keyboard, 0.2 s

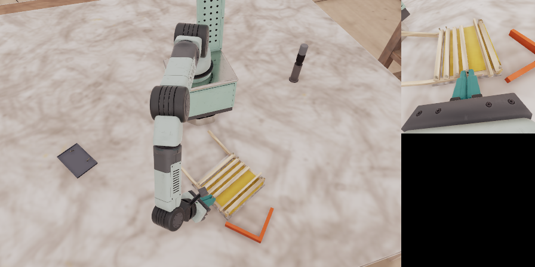R 34 966 466, 58 63 53, 68 0 -74, 6. Camera 1010, 0 78 62, 100 0 0

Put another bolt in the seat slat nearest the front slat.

> f2 x3
